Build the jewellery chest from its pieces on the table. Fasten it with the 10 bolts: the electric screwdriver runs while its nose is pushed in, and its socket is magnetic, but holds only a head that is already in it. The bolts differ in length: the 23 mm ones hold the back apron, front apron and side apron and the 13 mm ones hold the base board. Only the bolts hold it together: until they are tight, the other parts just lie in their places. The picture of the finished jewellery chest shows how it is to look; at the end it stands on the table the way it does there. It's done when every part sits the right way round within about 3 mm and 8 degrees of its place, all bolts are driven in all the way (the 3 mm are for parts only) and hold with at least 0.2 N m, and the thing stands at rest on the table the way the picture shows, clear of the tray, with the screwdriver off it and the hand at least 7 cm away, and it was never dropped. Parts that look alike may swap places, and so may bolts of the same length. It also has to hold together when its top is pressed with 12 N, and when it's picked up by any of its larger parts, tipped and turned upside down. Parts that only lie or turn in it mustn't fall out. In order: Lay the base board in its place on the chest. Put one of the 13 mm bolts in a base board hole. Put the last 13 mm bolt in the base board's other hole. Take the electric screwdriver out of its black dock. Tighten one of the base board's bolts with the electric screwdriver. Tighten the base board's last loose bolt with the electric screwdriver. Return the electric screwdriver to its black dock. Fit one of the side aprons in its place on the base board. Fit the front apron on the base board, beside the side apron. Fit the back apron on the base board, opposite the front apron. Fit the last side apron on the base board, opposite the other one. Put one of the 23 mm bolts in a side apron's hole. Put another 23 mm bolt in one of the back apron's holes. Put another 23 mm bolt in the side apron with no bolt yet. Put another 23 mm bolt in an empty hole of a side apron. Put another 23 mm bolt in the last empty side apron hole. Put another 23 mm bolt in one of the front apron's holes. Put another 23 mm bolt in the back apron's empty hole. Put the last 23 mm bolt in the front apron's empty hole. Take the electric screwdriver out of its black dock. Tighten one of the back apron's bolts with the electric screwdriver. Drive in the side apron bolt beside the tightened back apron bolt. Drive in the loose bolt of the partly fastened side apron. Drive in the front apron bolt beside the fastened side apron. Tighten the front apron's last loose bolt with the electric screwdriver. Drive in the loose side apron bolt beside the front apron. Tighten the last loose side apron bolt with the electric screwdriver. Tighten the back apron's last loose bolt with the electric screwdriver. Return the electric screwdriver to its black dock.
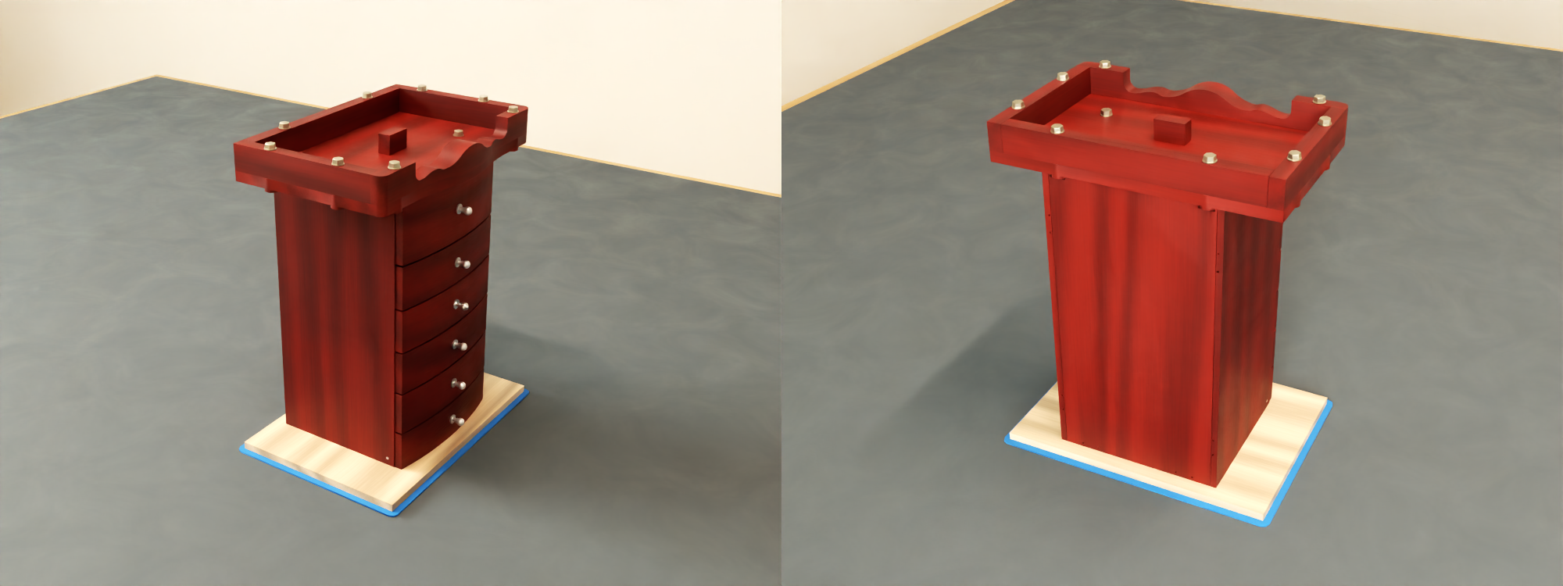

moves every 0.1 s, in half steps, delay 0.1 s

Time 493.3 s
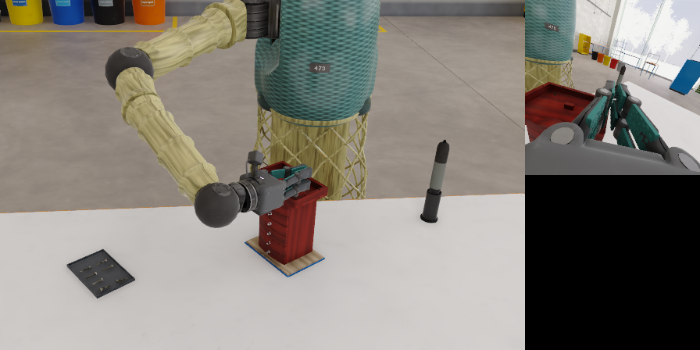C529 R526651518574509566567502425006e423615579

hold
hold
hold
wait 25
R502504502
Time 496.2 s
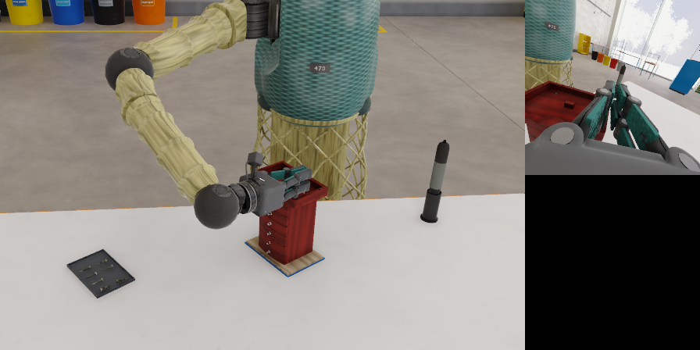C529 R526652518574509566567502425006e423615579

R502506502
R502506500
hold
R502502500
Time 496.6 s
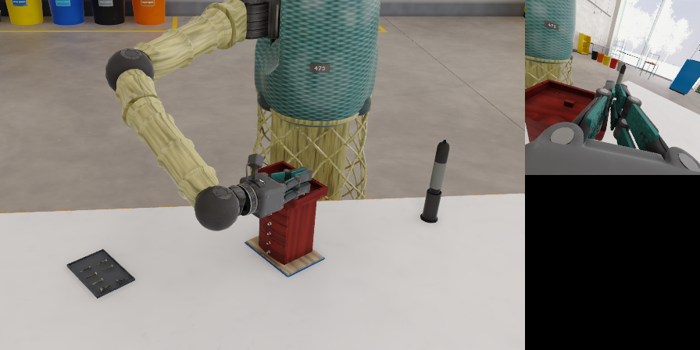C529 R526653518574509566567502425006e423616579

R502502502
R500502502
R500502500
R500502500
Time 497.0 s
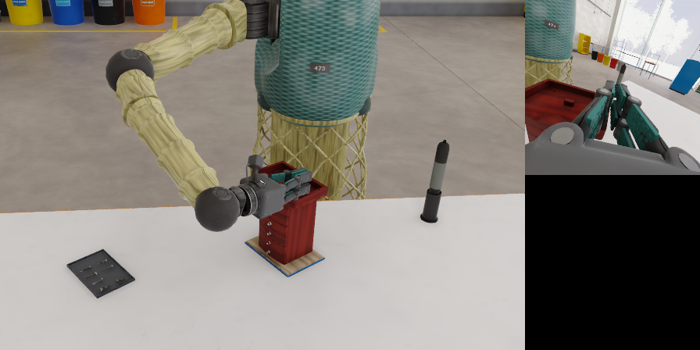C529 R526653518574509566567502425006e423616579

R502504500
R500508500
R500510502
R500510502
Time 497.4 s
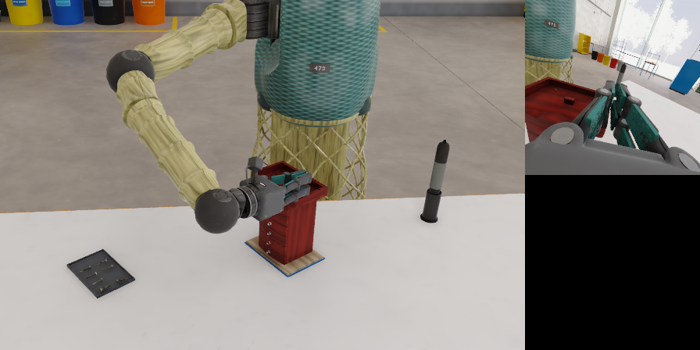C529 R526654518574509566567502425006e424616579

R502510500
R502510500
R502508500
hold
